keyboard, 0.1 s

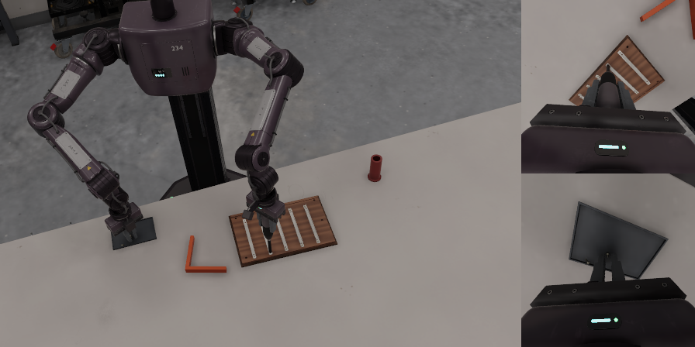R -544 1548 1118, 1 100 -1, 76 0 65, 10. L -77 1397 1031, -1 100 -1, -78 0 62, 31. Base. Camera 2324, -5 75 66, 100 7 0

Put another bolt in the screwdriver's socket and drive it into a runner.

L> x31
